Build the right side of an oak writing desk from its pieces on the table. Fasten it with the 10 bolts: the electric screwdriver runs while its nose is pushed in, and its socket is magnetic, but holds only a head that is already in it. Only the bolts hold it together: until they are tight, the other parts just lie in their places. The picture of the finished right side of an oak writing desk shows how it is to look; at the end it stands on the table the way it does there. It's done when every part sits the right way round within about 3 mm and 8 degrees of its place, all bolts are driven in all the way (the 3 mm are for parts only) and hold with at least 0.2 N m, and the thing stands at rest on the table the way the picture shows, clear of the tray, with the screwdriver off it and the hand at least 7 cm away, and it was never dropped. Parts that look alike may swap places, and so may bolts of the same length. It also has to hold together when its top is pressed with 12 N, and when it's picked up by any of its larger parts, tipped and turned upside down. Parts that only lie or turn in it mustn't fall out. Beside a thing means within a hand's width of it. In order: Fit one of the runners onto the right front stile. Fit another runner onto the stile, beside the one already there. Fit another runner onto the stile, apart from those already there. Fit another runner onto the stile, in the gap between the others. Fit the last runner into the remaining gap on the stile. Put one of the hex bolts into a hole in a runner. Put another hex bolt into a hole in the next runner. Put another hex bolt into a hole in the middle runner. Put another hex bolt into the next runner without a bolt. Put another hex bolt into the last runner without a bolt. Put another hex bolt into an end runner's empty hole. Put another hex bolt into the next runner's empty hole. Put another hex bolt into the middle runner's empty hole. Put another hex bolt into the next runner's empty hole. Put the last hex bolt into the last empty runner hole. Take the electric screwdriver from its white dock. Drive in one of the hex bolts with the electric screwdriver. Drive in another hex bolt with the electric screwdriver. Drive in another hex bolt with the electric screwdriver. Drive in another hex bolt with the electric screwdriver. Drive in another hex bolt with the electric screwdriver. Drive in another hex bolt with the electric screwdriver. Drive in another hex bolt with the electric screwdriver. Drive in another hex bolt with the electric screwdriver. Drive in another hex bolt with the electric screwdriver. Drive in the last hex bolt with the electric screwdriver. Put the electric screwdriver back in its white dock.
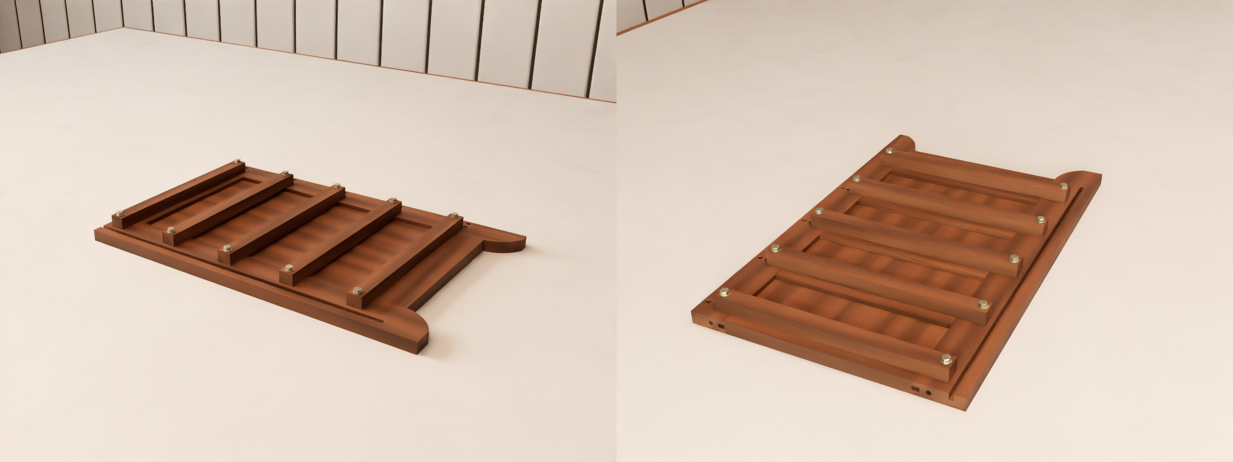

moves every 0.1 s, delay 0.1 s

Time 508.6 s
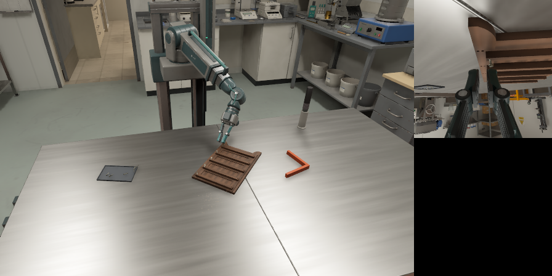C533 R514677520465576445585500447010e518622568

R438483472519507487500
R436487471518506487500
R435490470516506488500
R435493470516505488500
R436495469515505488500
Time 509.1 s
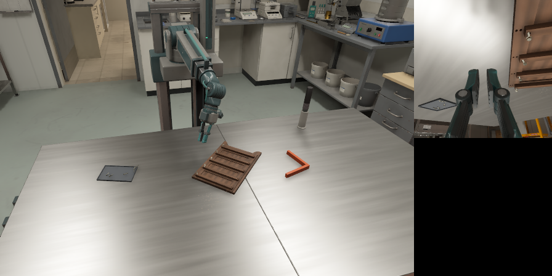C533 R490671509477592470580500439010e493611547

R436496468514505488500
R436495468514506489500
R436496468513506489500
R436497468514505489500
R436500469513505488500
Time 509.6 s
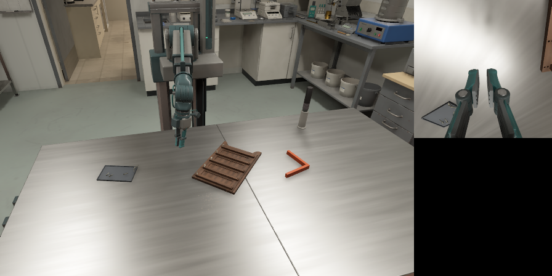C533 R465669497492599490575500434010e466608525

R436502469514505488500
R436504470514506487500
R435506470514506486500
R434507471514506485500
R434507471514506484500
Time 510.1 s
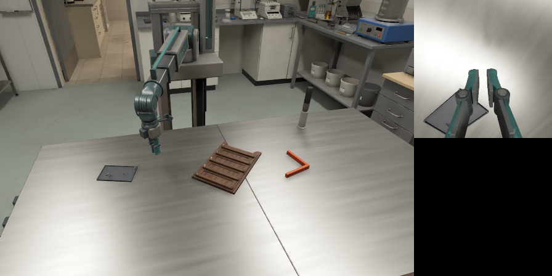C533 R440670485510599509570500428010e435610501

R435510471516507483500
R438513470517507481500
R449517474517507481500
R463518481515506482500
R478517489510505487500
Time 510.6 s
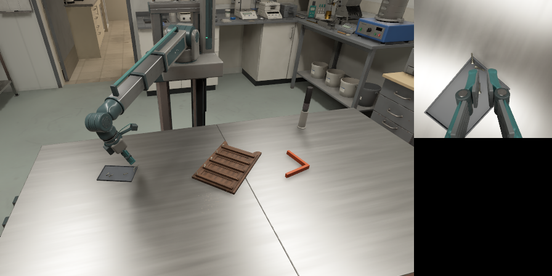C533 R416674473535590527562499422010e402621479

R489515495506503492500
R495511498
hold
R500503500
hold
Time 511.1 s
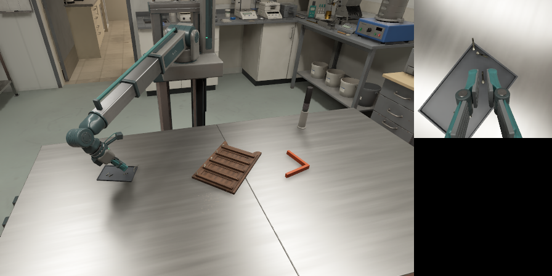C533 R412679471544584532560499420010e395627475

hold
hold
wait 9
R500502500
R500505501
R500510501500499500500
